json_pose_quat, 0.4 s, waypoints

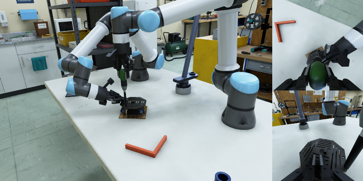R 452 -6 841, -86 30 -41, 35 94 -5, 8. L 472 55 1006, 1 -1 -100, 36 -93 1, 36. Camera 917 860 1295, -50 -78 -38, -83 55 -5
{"right": {"position": [0.452, -0.006, 0.841], "rotation": [0.538, -0.163, -0.823, -0.076], "gripper": 0.008}, "left": {"position": [0.472, 0.055, 1.006], "rotation": [0.004, 0.983, 0.183, 0.002], "gripper": 0.036}}

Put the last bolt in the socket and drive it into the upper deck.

{"right": {"position": [0.451, -0.006, 0.837], "rotation": [0.536, -0.163, -0.825, -0.074], "gripper": 0.009}, "left": {"position": [0.472, 0.055, 1.001], "gripper": 0.026}}
